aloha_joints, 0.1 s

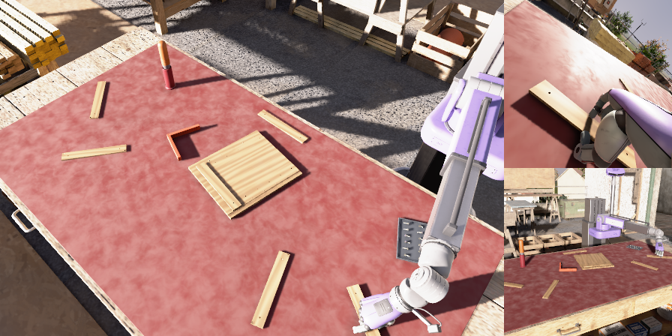R joints -13 89 262 -27 -66 53, 869 117 -1, -3 2 -100, 83 -56 -3, 9, tips 17 27 104, 18 69 104, 7 32 71, -8 28 65, -17 31 57. Torso joints 480. Base. Camera 1327 104 1092, -47 -43 -77, -67 74 0
[-0.219, 1.550, 0.262, -0.473, -1.154, 0.925, 0.09, 0.017, 0.027, 0.104, 0.018, 0.069, 0.104, 0.007, 0.032, 0.071, -0.008, 0.028, 0.065, -0.017, 0.031, 0.057, 0.480, 0.000, 0.000, 0.000]

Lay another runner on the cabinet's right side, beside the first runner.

[-0.218, 1.552, 0.263, -0.472, -1.157, 0.923, 0.00, 0.018, 0.035, 0.101, 0.019, 0.062, 0.102, 0.007, 0.032, 0.070, -0.008, 0.028, 0.063, -0.016, 0.031, 0.057, 0.480, 0.000, 0.000, 0.000]
